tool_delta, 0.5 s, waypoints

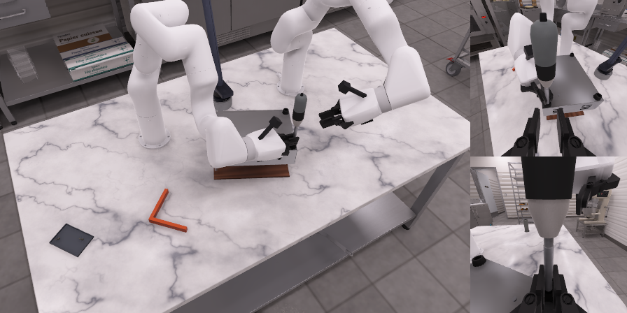R 179 852 826, 89 18 42, 42 1 -91, 10. L 286 760 828, -85 52 7, 9 0 100, 24. Camera 1049, 0 75 66, 100 0 0

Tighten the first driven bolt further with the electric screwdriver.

R500501500500500500490 L477494544498543500500
